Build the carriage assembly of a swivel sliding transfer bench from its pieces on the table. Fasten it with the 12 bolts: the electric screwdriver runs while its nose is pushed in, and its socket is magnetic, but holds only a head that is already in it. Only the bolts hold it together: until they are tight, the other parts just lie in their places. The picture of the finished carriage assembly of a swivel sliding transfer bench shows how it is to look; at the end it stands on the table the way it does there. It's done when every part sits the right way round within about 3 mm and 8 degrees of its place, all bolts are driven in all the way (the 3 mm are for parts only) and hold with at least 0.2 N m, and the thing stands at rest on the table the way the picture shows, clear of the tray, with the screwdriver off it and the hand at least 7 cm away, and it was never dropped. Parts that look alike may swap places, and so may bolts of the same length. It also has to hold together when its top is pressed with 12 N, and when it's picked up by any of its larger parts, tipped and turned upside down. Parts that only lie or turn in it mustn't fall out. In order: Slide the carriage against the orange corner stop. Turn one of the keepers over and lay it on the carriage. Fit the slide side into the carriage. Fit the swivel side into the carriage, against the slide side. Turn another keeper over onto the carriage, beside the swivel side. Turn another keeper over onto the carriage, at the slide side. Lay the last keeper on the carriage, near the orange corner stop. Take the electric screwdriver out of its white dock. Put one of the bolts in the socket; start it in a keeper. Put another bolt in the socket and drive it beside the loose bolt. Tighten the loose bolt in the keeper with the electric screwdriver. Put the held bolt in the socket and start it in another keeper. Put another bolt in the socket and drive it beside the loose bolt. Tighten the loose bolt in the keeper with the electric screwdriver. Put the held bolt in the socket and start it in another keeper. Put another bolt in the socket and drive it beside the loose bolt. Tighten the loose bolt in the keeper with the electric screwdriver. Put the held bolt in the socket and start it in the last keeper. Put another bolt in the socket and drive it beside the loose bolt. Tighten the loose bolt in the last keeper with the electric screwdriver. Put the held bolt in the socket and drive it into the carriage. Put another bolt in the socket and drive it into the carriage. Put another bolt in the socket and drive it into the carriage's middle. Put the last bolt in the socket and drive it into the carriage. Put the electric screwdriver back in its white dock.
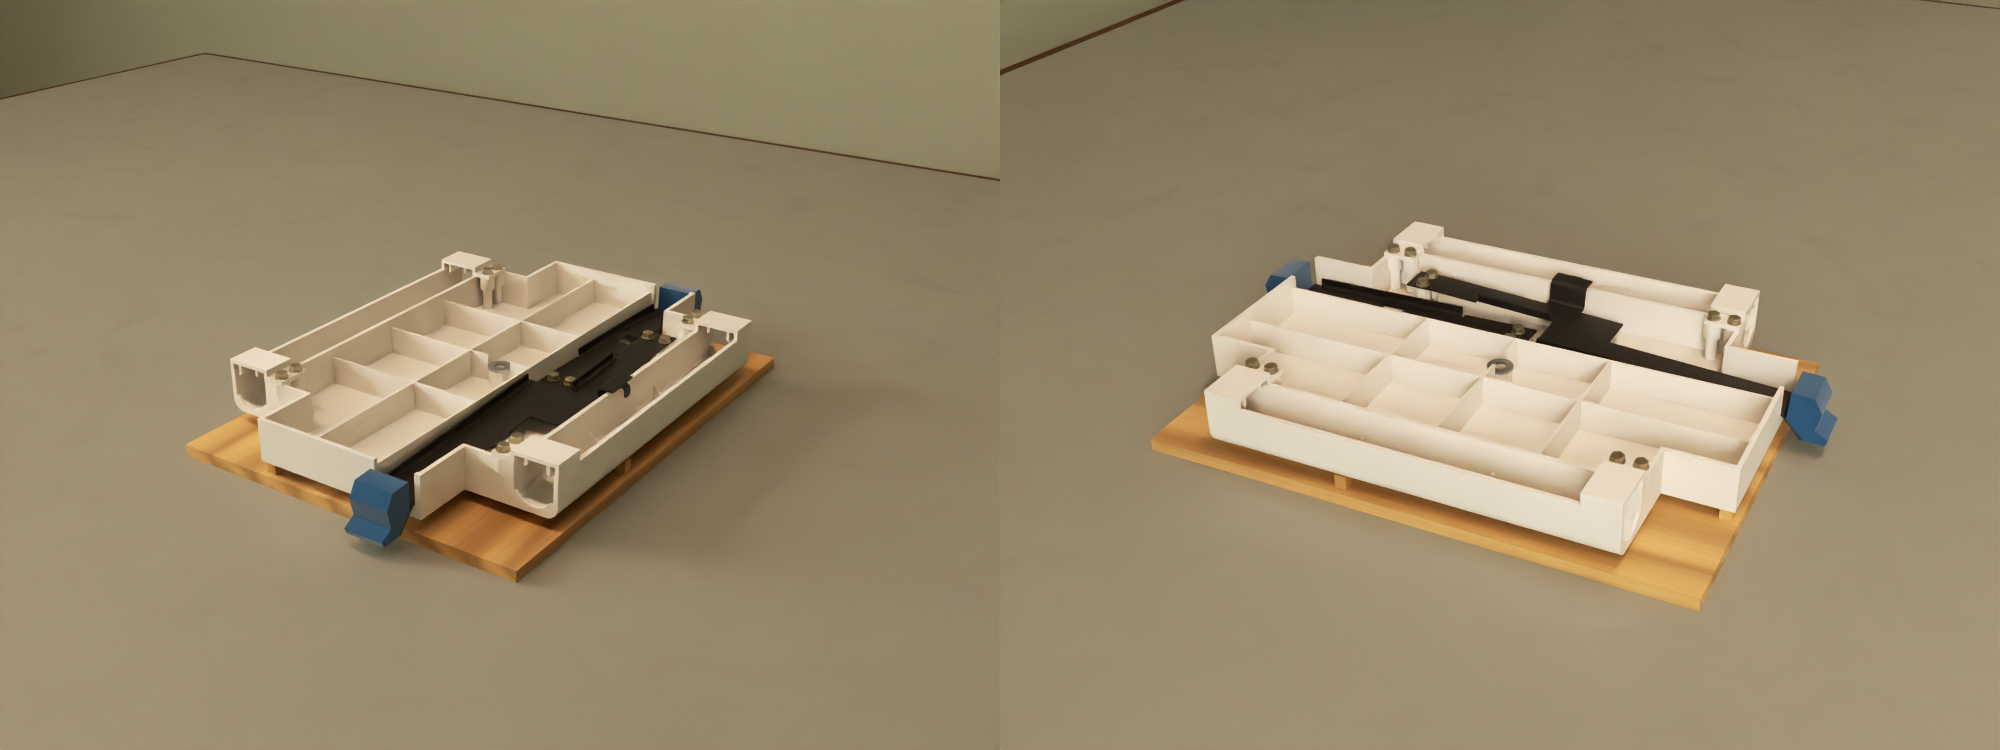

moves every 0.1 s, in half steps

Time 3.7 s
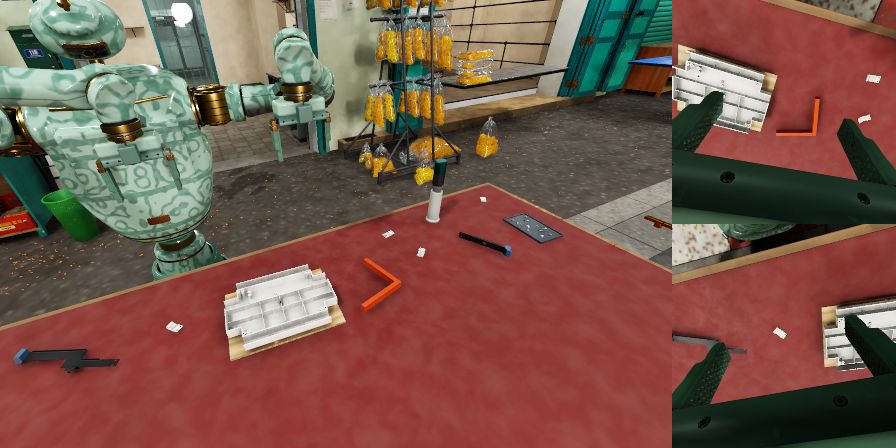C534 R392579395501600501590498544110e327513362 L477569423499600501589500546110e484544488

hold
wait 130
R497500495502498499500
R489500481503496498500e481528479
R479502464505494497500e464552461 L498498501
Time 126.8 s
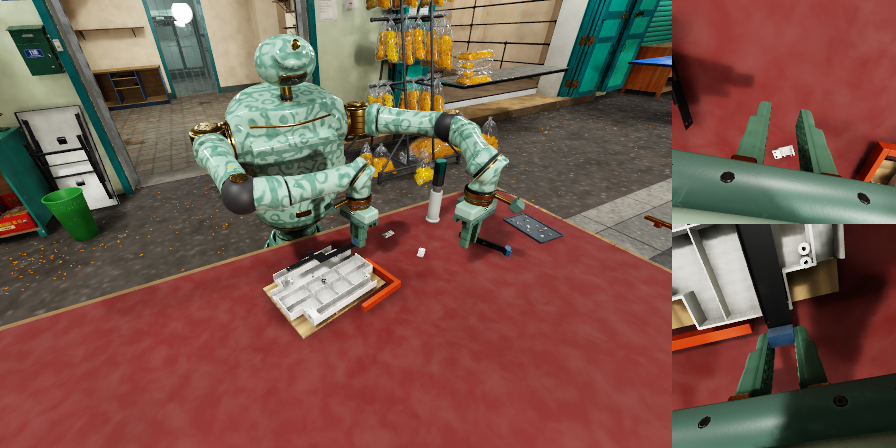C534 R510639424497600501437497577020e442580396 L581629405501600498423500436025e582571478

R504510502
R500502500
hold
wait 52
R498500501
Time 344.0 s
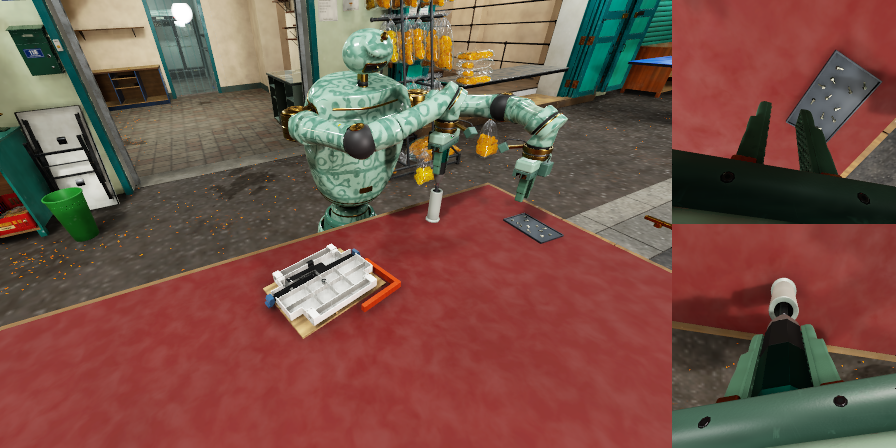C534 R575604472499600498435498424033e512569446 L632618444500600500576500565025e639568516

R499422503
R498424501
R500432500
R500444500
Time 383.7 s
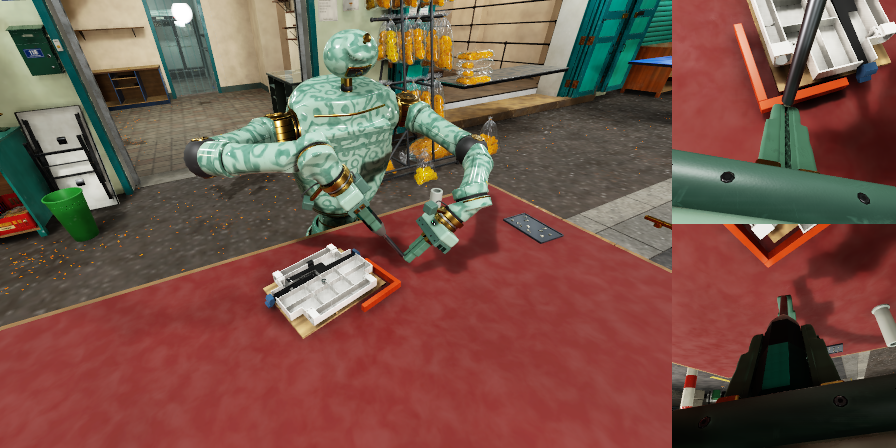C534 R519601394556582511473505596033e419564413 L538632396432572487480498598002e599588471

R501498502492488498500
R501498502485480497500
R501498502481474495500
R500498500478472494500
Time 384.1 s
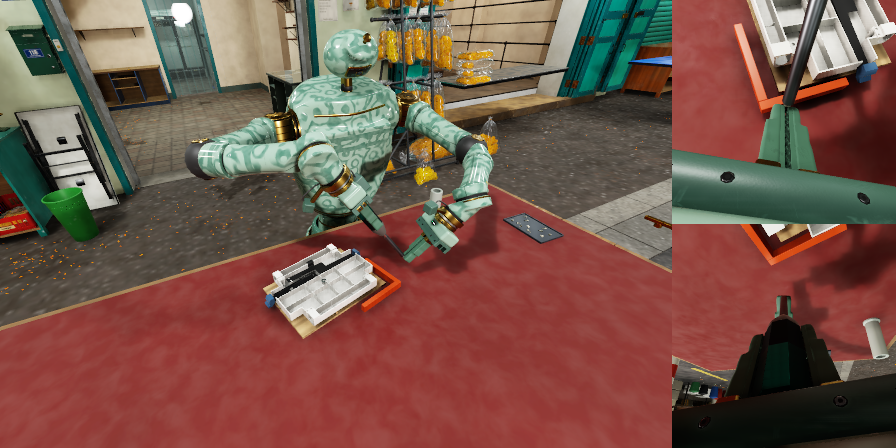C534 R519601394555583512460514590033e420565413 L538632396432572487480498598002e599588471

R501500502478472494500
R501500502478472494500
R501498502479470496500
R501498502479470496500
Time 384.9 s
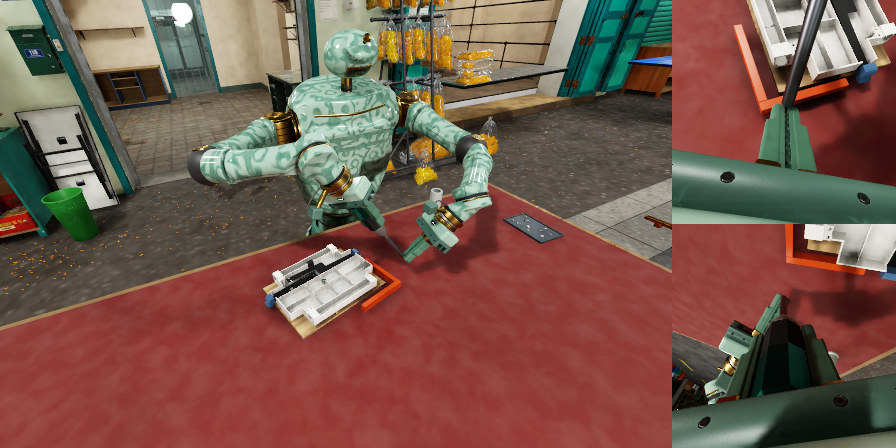C534 R518602394555583511428541555033e420568412 L538632396431572487480499598002e599588471

R500498500479472496500
R498498501479472496500
R500498500479472496500
R500498500478472494500
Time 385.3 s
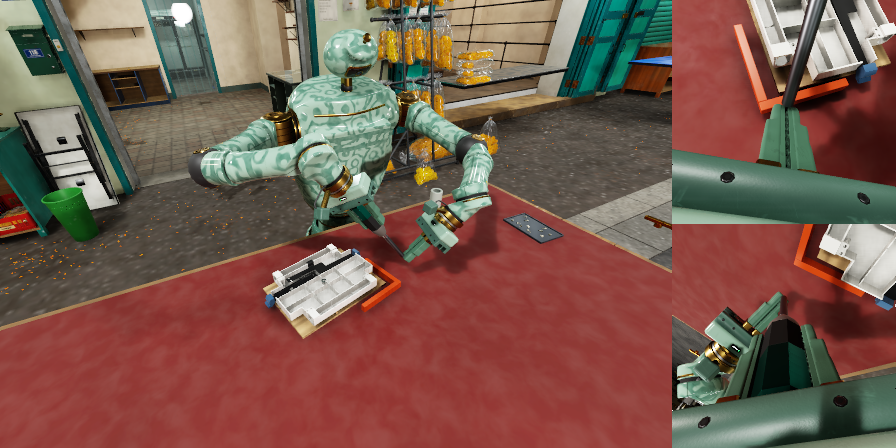C534 R518602394555583511419550531033e420570412 L538632396431572487480498598001e599588472

R500496500479474496500
R501498502483480498500
R503498501487486498500
R501498502
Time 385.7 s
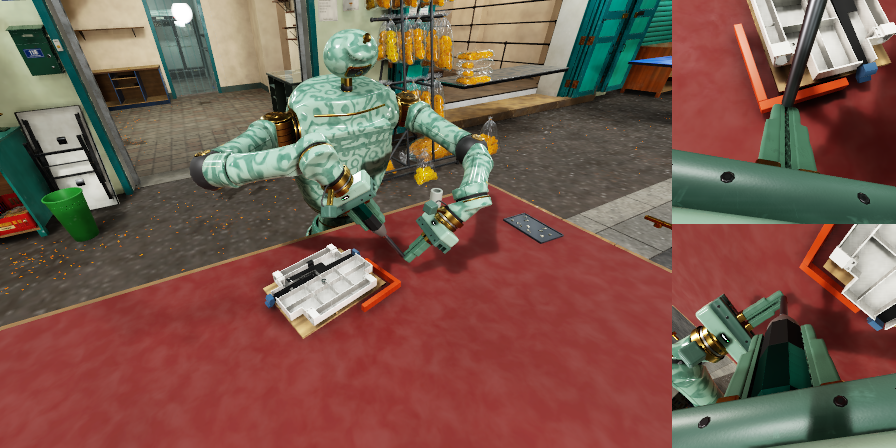C534 R518602394555583510416554511033e421571412 L538632396432572487480499598002e599588472

hold
R498496501
R500494500499500498500
hold
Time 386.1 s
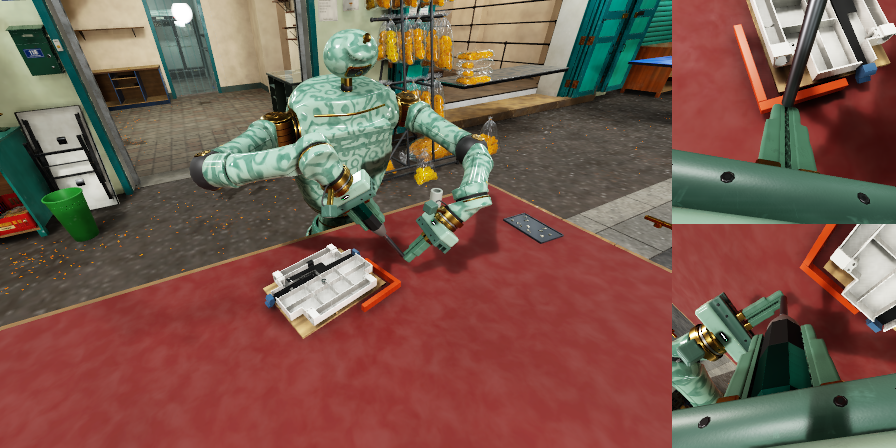C534 R518602394555583510416554510033e421571412 L538632396431572487480498598002e599588472

hold
hold
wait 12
L498500501500500500515
L498500501500500500508
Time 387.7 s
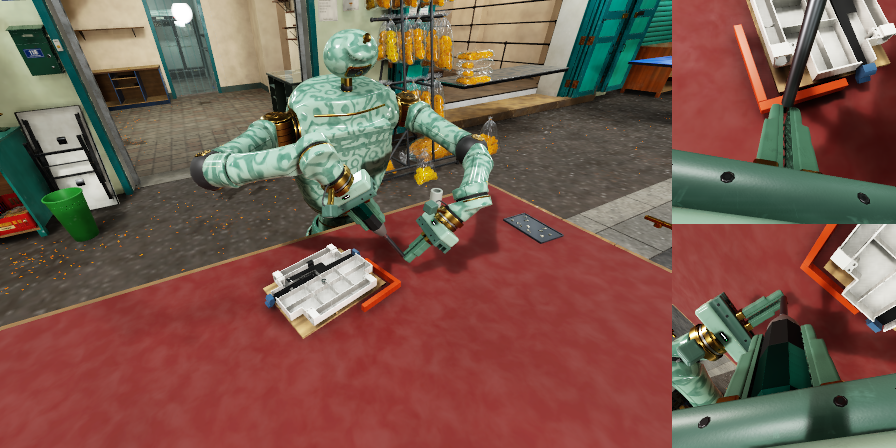C534 R518602394555583510417554510033e421571412 L538632396431571487480498598017e599588471

hold
hold
hold
hold
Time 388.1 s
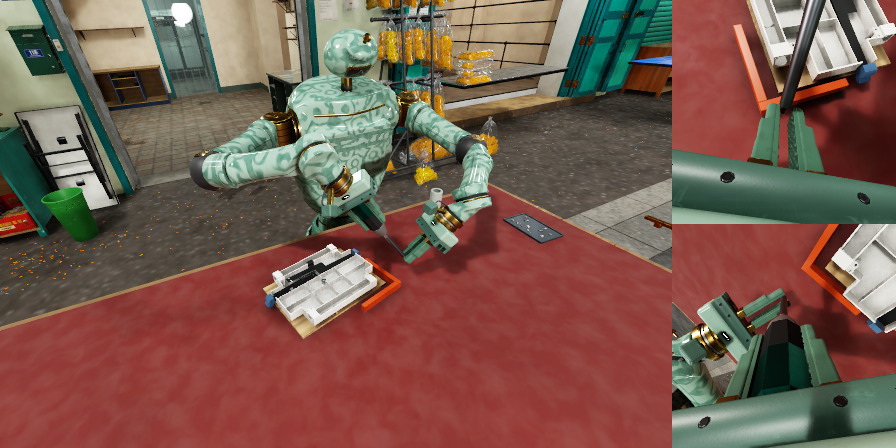C534 R518602394555583510417554510033e421571412 L538632396431572487480498598009e599588471

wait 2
R497496502 L501500502
R497494502 L504502502
R495490503 L515506505502500499500
R494488501 L529512511502498496500
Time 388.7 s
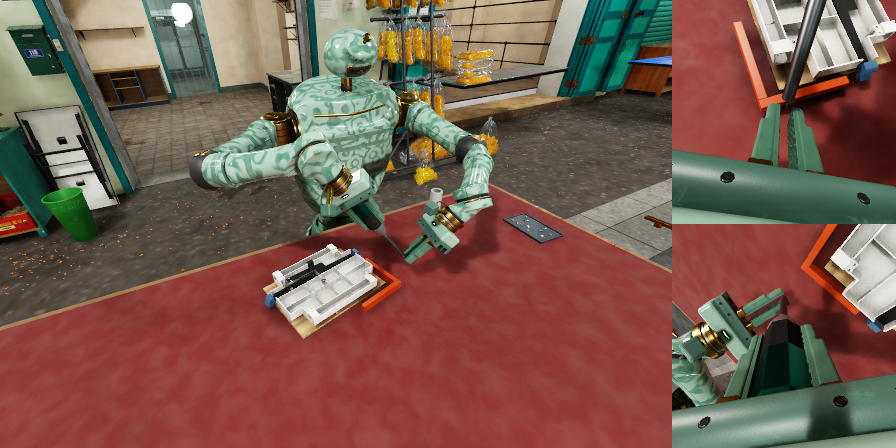C534 R517601394555583510417554510033e420571412 L539633397431572488480498598009e600589472

R491488501499500505500 L548514519503496494500
R491486501499500510500 L569510527506496490500
R491488501497500515500 L588508532508494486500
R493492500496500521500 L598510534510492485500
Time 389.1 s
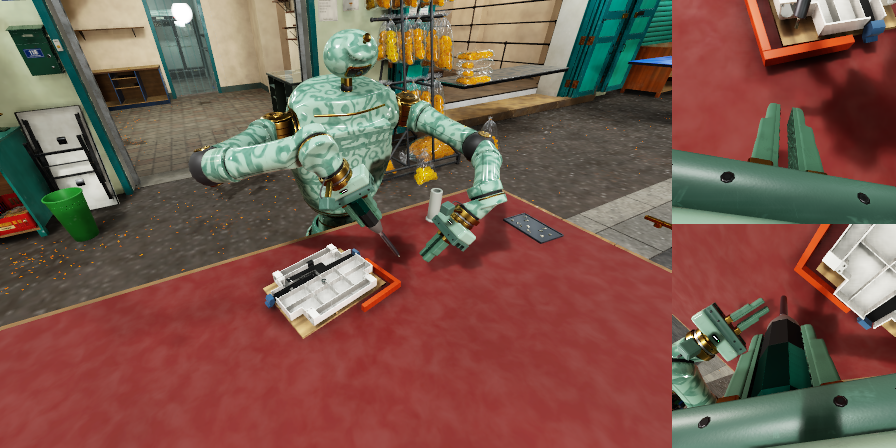C534 R515599394549587509413548509033e422568412 L554636402438577488476496597009e608588478

R493494500495500524500 L599510535510492485500
R494494501494500526500 L597508536509492483500
R493494500494500529500 L598504538509492483500
R494492501495500528500 L597504536509492483500e533474534
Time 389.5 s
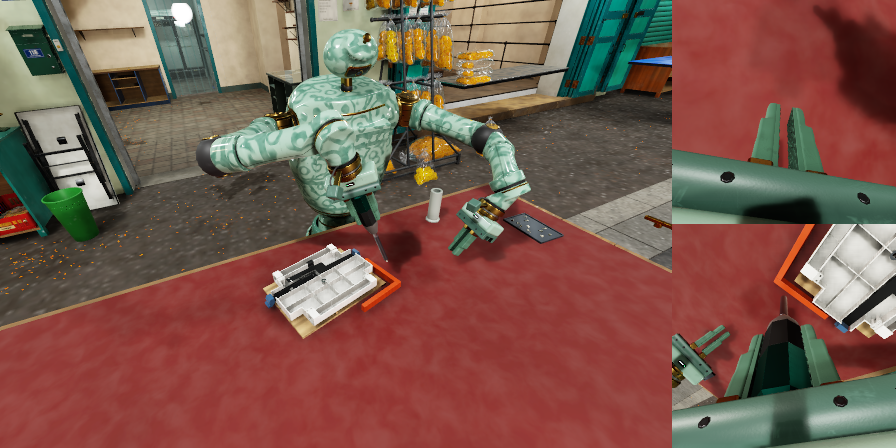C534 R514599393530595505405530508033e429561410 L576638410448585490469492595009e617584486

R493492500495500528500 L595506537509492483500
R493492500494500529500e541458499 L596508539509492483500
R494494501494500526500 L597510541508492482500
R494496501497500523500 L596508539506490483500
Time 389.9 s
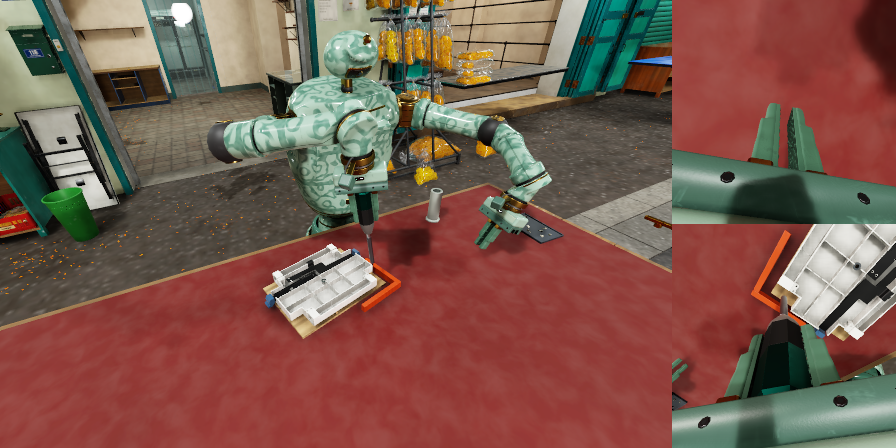C534 R512598393508600501401508507033e438553410 L598640418460591493462491592009e624581494

R494500501498500517500 L595506537506490483500
R496508500498500513500 L598508538506490483500
R498516501 L600506537506490483500
R498518501 L599506540506492483500
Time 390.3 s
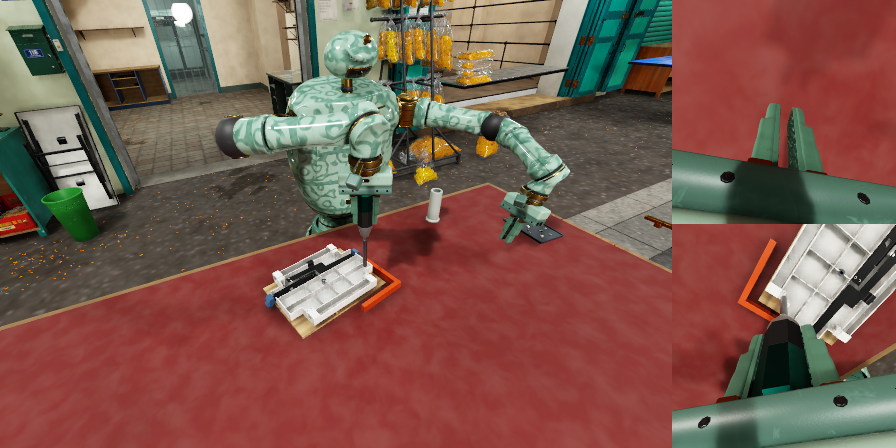C534 R511600393499600500400499507033e442552410 L620642427472596494453492588009e628579501

R498518501 L599504540506492483500
R499516503 L603504538506490483500
R499512503498500501500 L604504537505488481500e504490511
R499508503 L601504539503490482500
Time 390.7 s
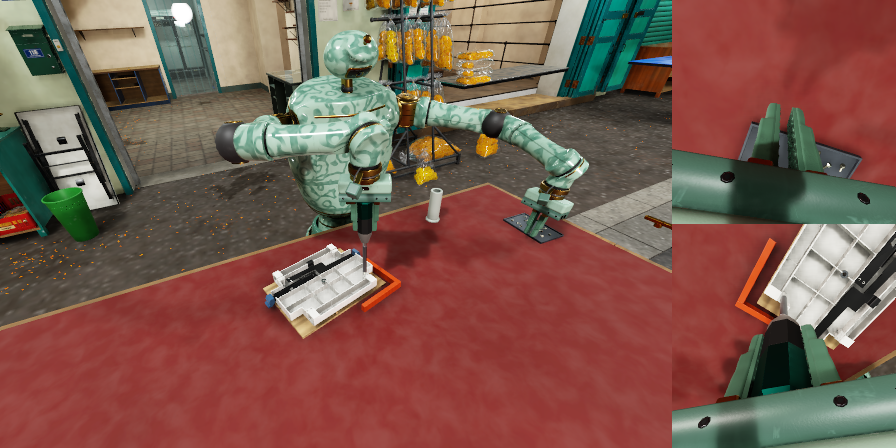C534 R511605393498600500400498507033e442554409 L643644435485599497446495584009e630578505

R499502503 L594502538504492484500
L584504534503492485500
L562500524502492487500
L539498517502494492500
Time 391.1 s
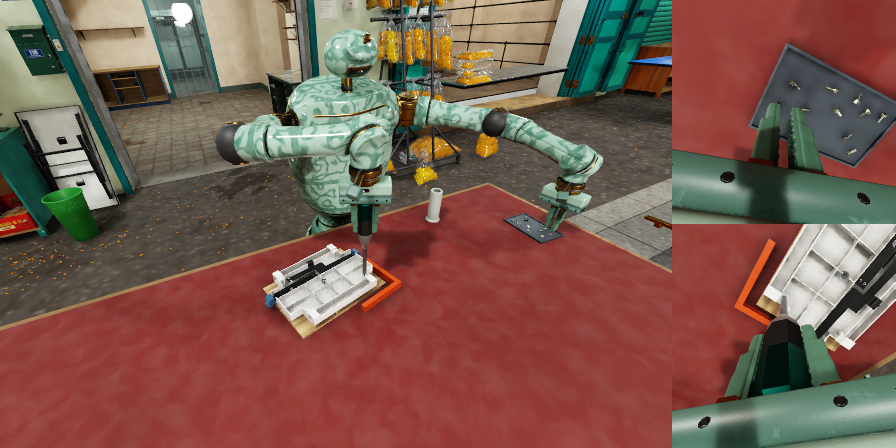C534 R511606393498600500400498507033e442555409 L661644442496600499440499580009e630578506

L521498509501498495500
hold
L501498502499500498500
hold
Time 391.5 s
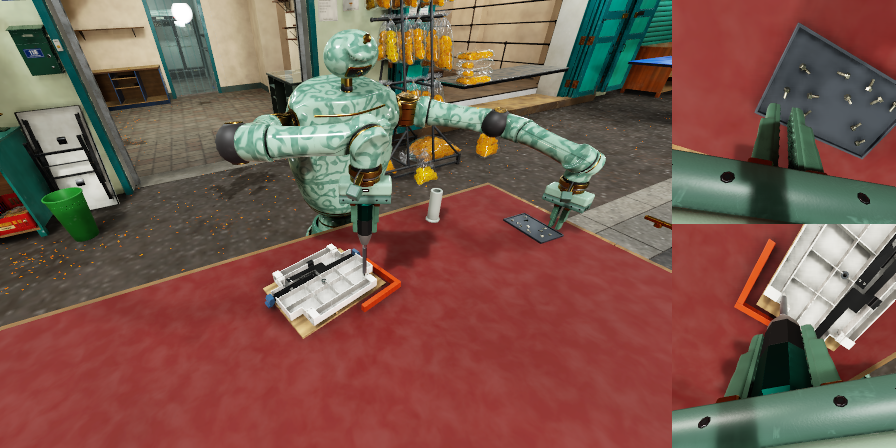C534 R511606393498600500400498507033e442554409 L664644443498600499440500580009e630578506

L498498501
hold
hold
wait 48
L500500500
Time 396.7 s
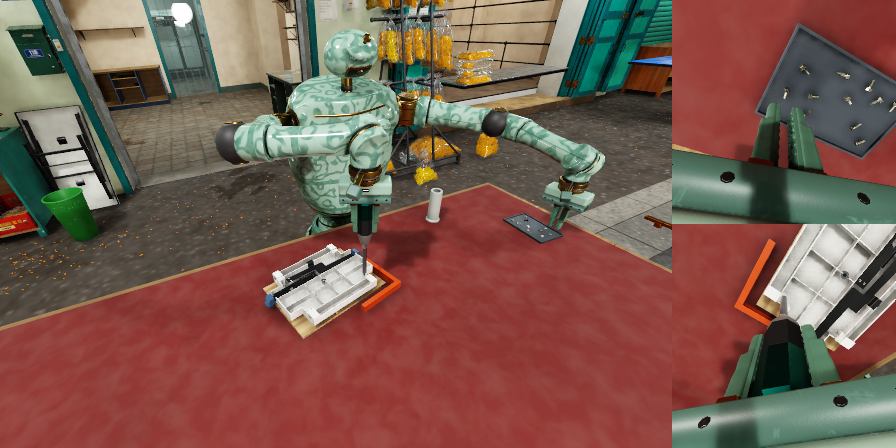C534 R511605393498600500400498507033e442554409 L664644443498600499439500580009e630578506

R500498500 L498506501
L498512501
R500498500 L497518499
R500500500 L497518499500502500500
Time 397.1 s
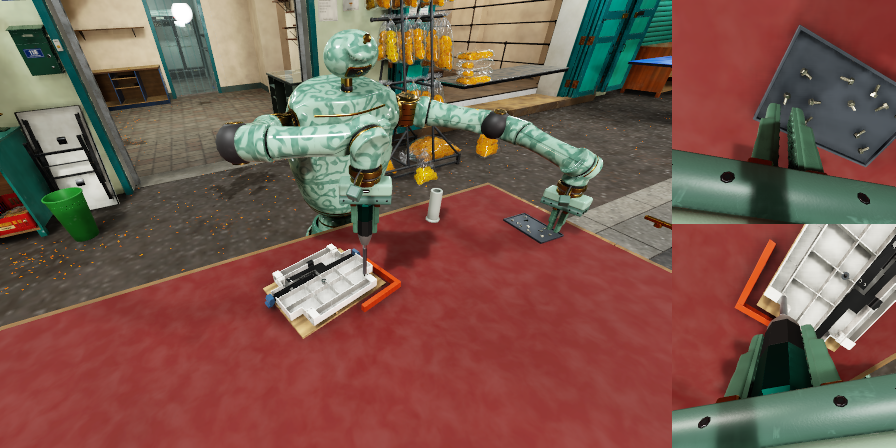C534 R511606392498600500400498507033e442555409 L664648443498600499440500580009e630579505

L497516499
R499498503 L499510498
L499504498
R498498504
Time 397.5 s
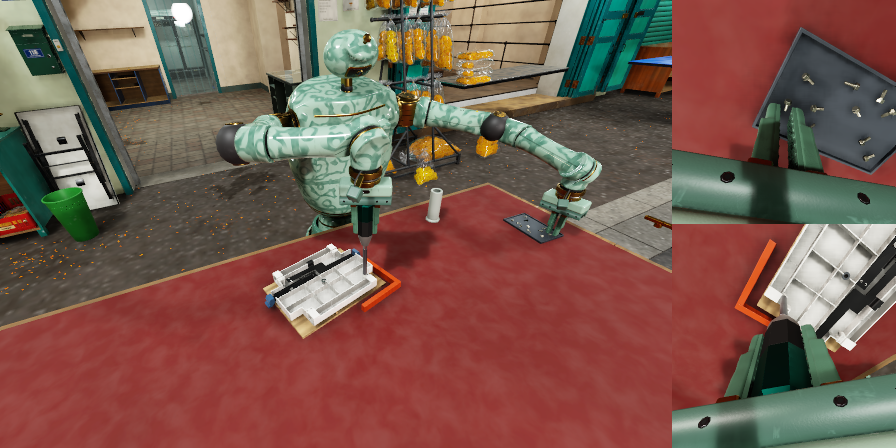C534 R511606393498600500400498507033e442555409 L664650443498600499440500580009e629581504

hold
R498498504
R499498505
hold
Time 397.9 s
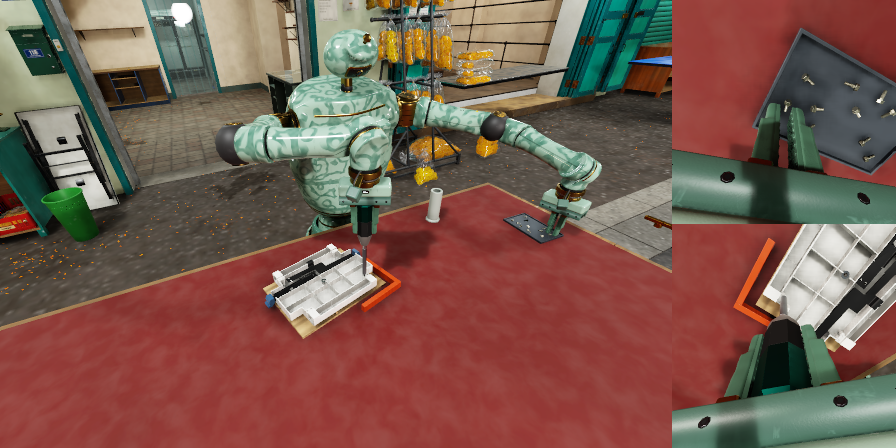C534 R511607393498600500400498507033e441555409 L664650443498600499440500580009e629581504

hold
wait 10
R500498500
R500500500
R501502502
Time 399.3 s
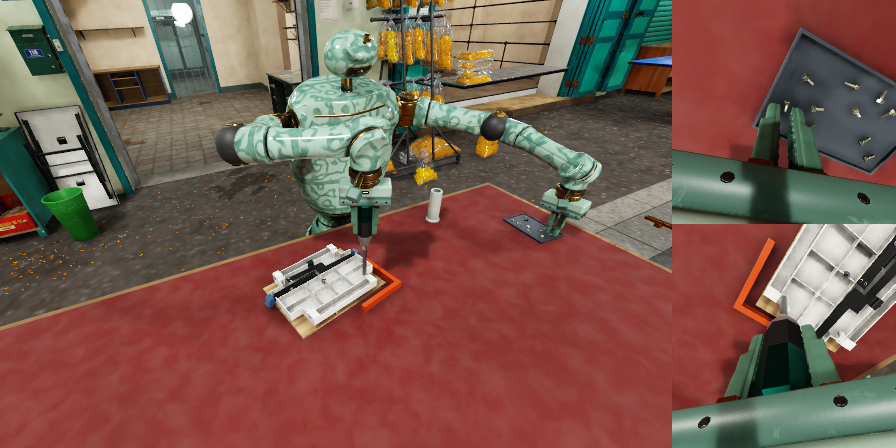C534 R511607393498600500400498507033e442555409 L664650443498600499440500580009e629581504

R499500503
R498498501
hold
hold
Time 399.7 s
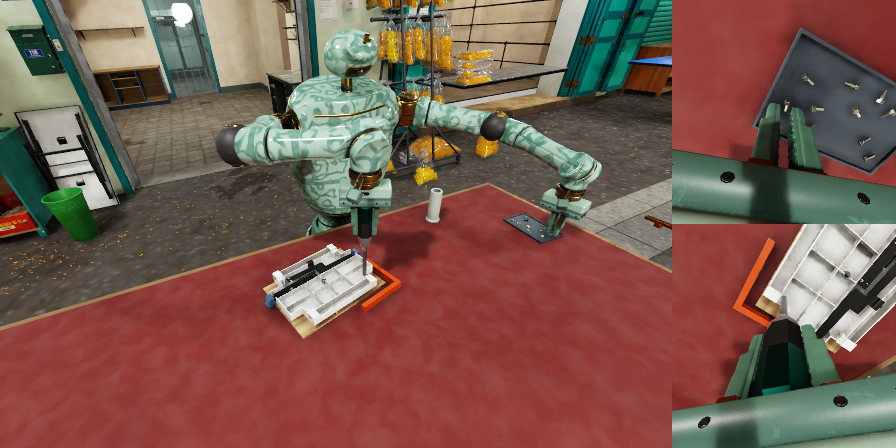C534 R511608393498600500400498507033e442556409 L664650443498600499440500580009e629581504

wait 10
R498498501
hold
R500498500
hold
hold
hold
hold
hold
hold
hold
hold
hold
L501500502
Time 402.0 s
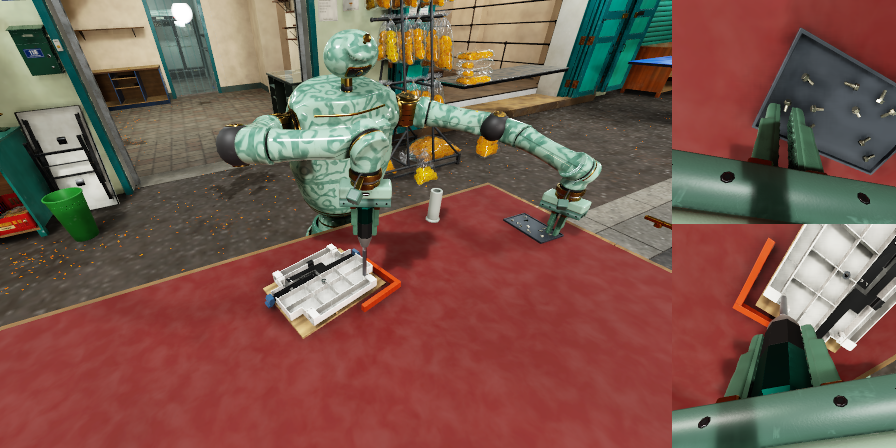C534 R511608393498600500400498507033e442556409 L664650443498600499440500580009e629581504

hold
R498496501 L498500501
L498502501
R498498501
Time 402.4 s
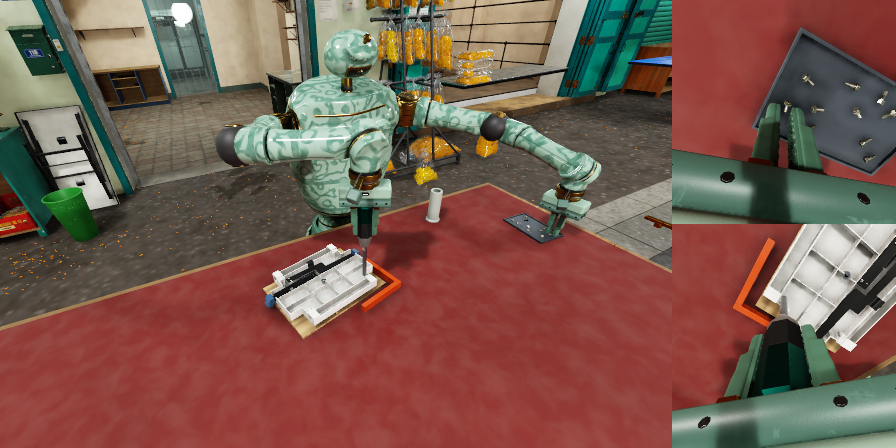C534 R511608393499600500400499507033e441556409 L664650443498600499440500580009e629581504

R499500503 L498500501
L498500501500500500503
R498498501 L498500501500500500503
L500500500500500500497
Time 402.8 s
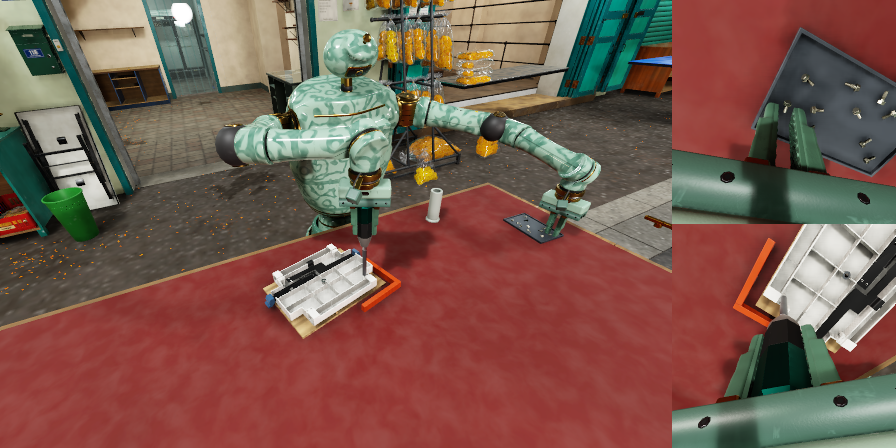C534 R511608393499600500400499507033e441556409 L664651443499600499440500580013e629581504

R499496498
L499500503500500500489
R502496499
R504496502
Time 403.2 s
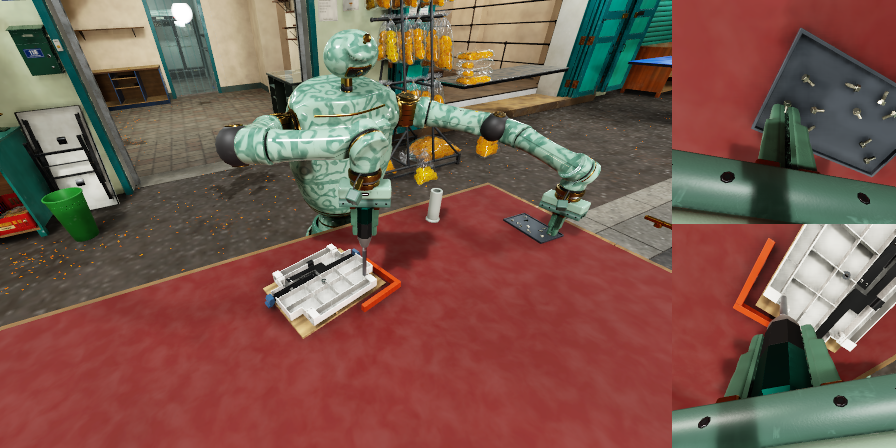C534 R511608393499600500400498507033e442556409 L664651443499600499440500580002e629581504

hold
R500498504
L500500500
R498496504
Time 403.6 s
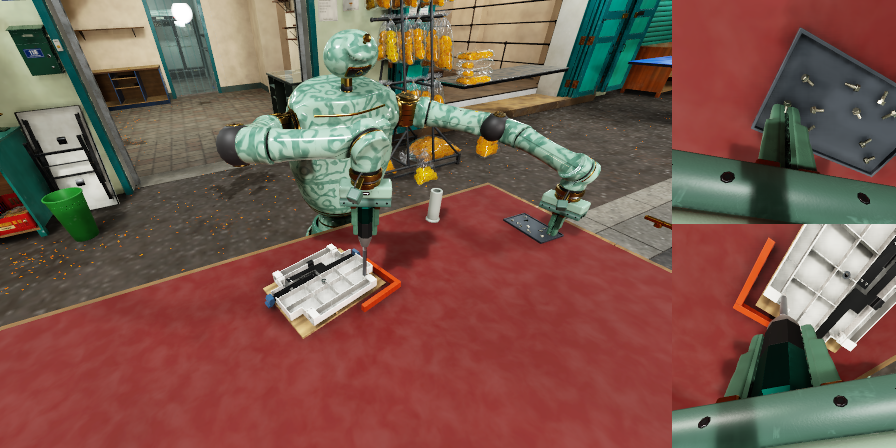C534 R511608393498600499400498507033e442556409 L664651443499600499440500580002e629581504

R498496504
R497496502
R497498499
R499498498
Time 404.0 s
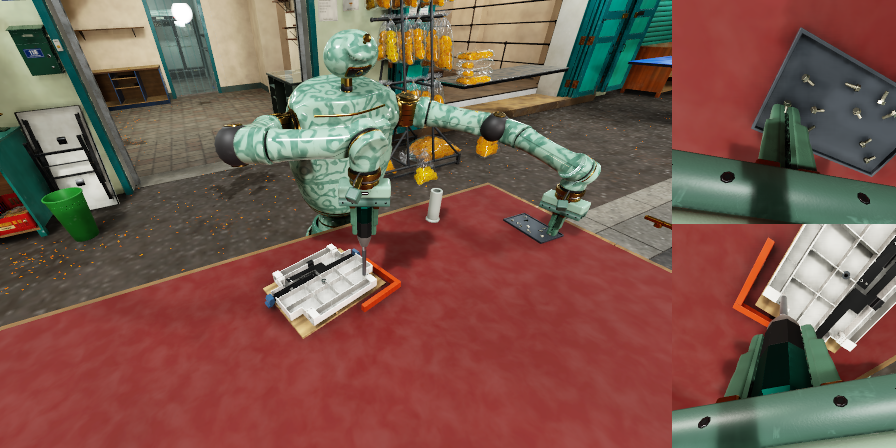C534 R511608393499600499400499507033e441556409 L664651443499600499440500580002e629581504

R500498500
R501498502501500502500
hold
hold
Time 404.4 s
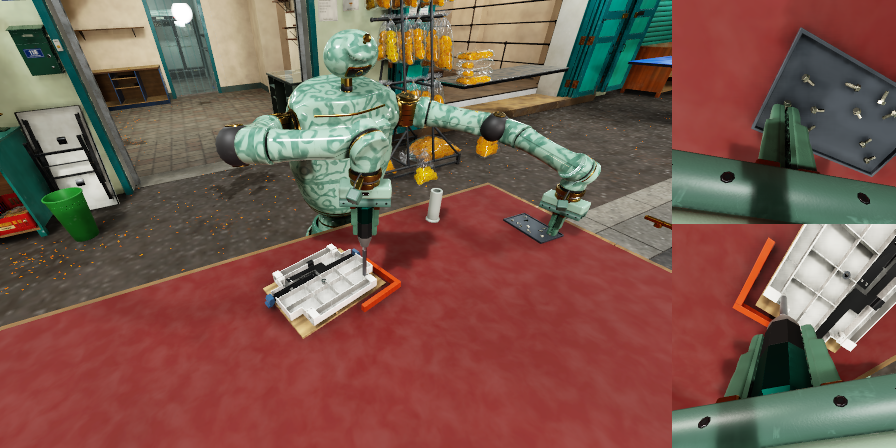C534 R511608393498600500400498507033e442556409 L664651443499600499440500580002e629581504

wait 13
R501498502
R501500502
R501502502 L500498500
R498504501 L500494500
